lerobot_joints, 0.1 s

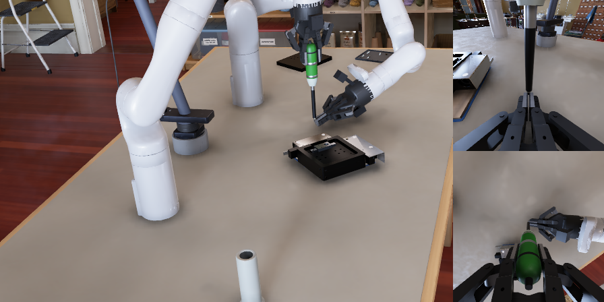R joints 48 39 -25 70 16 75 57, 320 150 225, 0 0 -100, 76 65 0, 31. L joints -26 78 -41 91 -3 73 136, 339 165 31, -71 -59 -38, -64 77 0, 2. Camera 810 -1582 851, -36 82 -44, 93 35 -12
{"right_j1.pos": 48.2, "right_j2.pos": 38.6, "right_j3.pos": -25.3, "right_j4.pos": 70.4, "right_j5.pos": 16.0, "right_j6.pos": 74.6, "right_j7.pos": 57.4, "right_grip.pos": 36, "left_j1.pos": -26.0, "left_j2.pos": 77.8, "left_j3.pos": -40.5, "left_j4.pos": 90.9, "left_j5.pos": -2.9, "left_j6.pos": 72.7, "left_j7.pos": 135.6, "left_grip.pos": 2}

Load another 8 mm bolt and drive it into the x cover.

{"right_j1.pos": 47.2, "right_j2.pos": 38.9, "right_j3.pos": -27.2, "right_j4.pos": 70.4, "right_j5.pos": 17.3, "right_j6.pos": 74.9, "right_j7.pos": 64.1, "right_grip.pos": 0, "left_j1.pos": -26.1, "left_j2.pos": 77.8, "left_j3.pos": -40.6, "left_j4.pos": 90.9, "left_j5.pos": -3.0, "left_j6.pos": 72.8, "left_j7.pos": 135.6, "left_grip.pos": 0}
